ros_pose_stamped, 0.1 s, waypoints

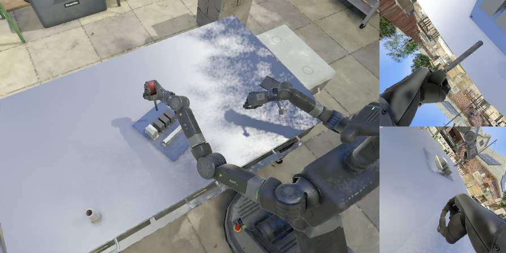R 539 -75 52, 25 9 -96, 41 89 19, 0, tips 18 39 106, 20 51 108, 6 45 63, -10 43 56, -22 42 51. L 783 434 223, 49 86 -16, -84 51 18, 0, tips 35 -63 103, 20 -36 70, 5 -35 70, -9 -31 65, -21 -29 64. Base. Camera 28 654 1244, 41 -28 -87, -50 -86 4
right_pose: {position: {x: 0.5395, y: -0.0752, z: 0.0523}, orientation: {x: 0.223, y: 0.966, z: 0.072, w: 0.112}}
right_gripper: {position: 0.0000}
right_thumb: {thumb_x: 0.0176, thumb_y: 0.0390, thumb_z: 0.1062}
right_index: {index_x: 0.0196, index_y: 0.0515, index_z: 0.1080}
right_middle: {middle_x: 0.0065, middle_y: 0.0455, middle_z: 0.0626}
right_ring: {ring_x: -0.0100, ring_y: 0.0426, ring_z: 0.0561}
right_little: {little_x: -0.0218, little_y: 0.0421, little_z: 0.0507}
left_pose: {position: {x: 0.7827, y: 0.4338, z: 0.2234}, orientation: {x: -0.320, y: 0.693, z: 0.376, w: 0.526}}
left_gripper: {position: 0.0000}
left_thumb: {thumb_x: 0.0352, thumb_y: -0.0628, thumb_z: 0.1031}
left_index: {index_x: 0.0195, index_y: -0.0360, index_z: 0.0704}
left_middle: {middle_x: 0.0054, middle_y: -0.0347, middle_z: 0.0700}
left_ring: {ring_x: -0.0089, ring_y: -0.0305, ring_z: 0.0651}
left_little: {little_x: -0.0212, little_y: -0.0294, little_z: 0.0637}
base: {forward: 0.0000, left: 0.0000, turn_left: 0.000}

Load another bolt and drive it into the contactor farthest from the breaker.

right_pose: {position: {x: 0.5272, y: -0.0564, z: 0.0523}, orientation: {x: 0.103, y: 0.975, z: 0.109, w: 0.164}}
right_thumb: {thumb_x: 0.0185, thumb_y: 0.0428, thumb_z: 0.1039}
right_index: {index_x: 0.0203, index_y: 0.0464, index_z: 0.1049}
right_ring: {ring_x: -0.0102, ring_y: 0.0421, ring_z: 0.0565}
right_little: {little_x: -0.0208, little_y: 0.0404, little_z: 0.0521}
left_pose: {position: {x: 0.7777, y: 0.4252, z: 0.2234}, orientation: {x: -0.321, y: 0.694, z: 0.375, w: 0.524}}
left_thumb: {thumb_x: 0.0340, thumb_y: -0.0653, thumb_z: 0.1022}
left_index: {index_x: 0.0204, index_y: -0.0430, index_z: 0.0554}
left_middle: {middle_x: 0.0049, middle_y: -0.0447, middle_z: 0.0560}
left_ring: {ring_x: -0.0102, ring_y: -0.0422, ring_z: 0.0554}
left_little: {little_x: -0.0219, little_y: -0.0411, little_z: 0.0469}
base: {forward: 0.0001, left: -0.0003, turn_left: 0.000}
